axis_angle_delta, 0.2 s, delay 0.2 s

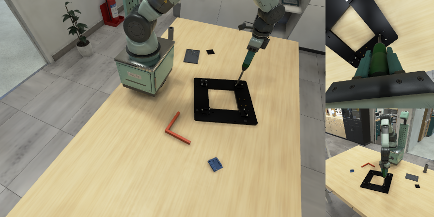R 470 171 207, -1 0 -100, 16 99 0, 34. Camera 394 -654 743, -26 55 -79, 91 42 -1

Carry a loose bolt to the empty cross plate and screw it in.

position: -0.3 0.2 -0.2; rotation: 0.00 -0.01 -1.00 17.4; gripper: 0.0
